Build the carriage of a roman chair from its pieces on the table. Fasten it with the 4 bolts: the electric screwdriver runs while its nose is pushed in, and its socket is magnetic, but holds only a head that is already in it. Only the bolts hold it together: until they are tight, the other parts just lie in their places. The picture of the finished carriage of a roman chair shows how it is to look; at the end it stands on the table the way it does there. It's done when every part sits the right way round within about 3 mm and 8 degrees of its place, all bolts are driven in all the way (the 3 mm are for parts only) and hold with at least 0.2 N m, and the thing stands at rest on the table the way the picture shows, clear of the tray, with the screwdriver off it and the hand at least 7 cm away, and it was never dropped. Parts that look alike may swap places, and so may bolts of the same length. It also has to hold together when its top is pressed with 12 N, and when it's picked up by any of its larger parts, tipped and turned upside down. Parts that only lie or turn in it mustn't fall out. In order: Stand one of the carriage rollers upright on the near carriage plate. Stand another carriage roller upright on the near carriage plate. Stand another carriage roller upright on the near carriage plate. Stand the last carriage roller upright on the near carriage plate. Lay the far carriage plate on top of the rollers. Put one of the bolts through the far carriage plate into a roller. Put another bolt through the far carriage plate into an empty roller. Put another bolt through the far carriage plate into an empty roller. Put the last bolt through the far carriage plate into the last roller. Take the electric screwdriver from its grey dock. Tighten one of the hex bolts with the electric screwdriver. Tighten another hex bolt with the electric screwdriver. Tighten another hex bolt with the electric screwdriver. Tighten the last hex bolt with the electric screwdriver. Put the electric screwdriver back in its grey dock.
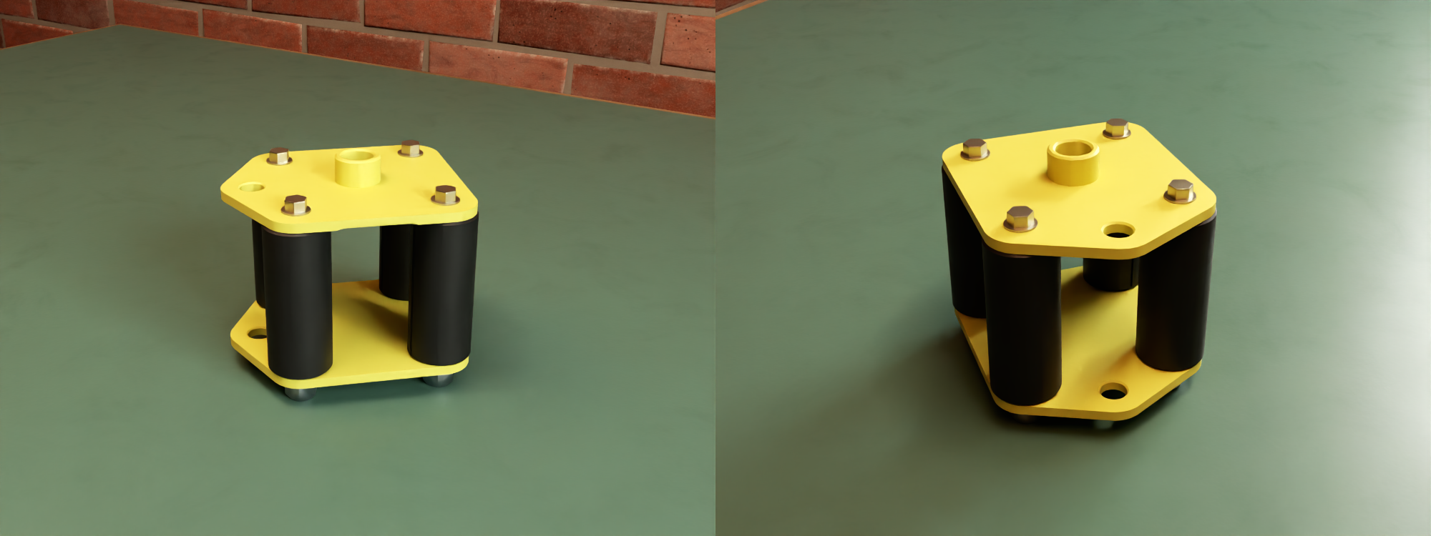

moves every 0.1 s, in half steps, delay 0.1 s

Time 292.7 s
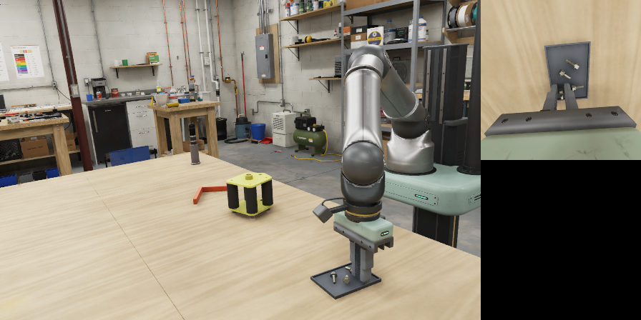C514 R552600411497600501459498591013e581499485

R479460528502510509500
R470456543506514511500
R463456557507518514500
R454456570508520518500
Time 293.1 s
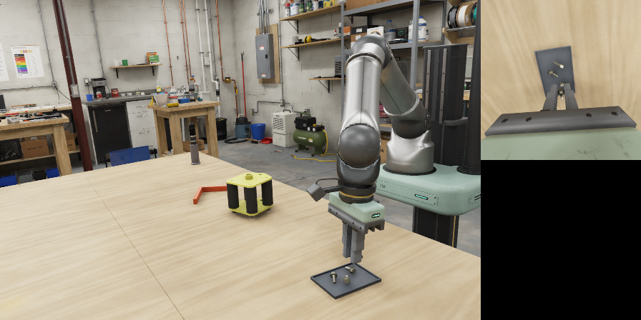C514 R548592417492600503466494594013e583493489

R448460579509524523500
R447464585509526524500
R446468586507526524500
R446468586505526526500
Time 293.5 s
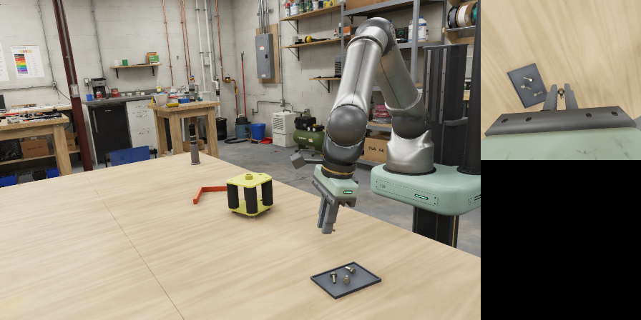C514 R537583434477597512485484598013e588482496

R448470587504526528500
R450470587504524528500
R448472587504524528500
R446474586502524527500
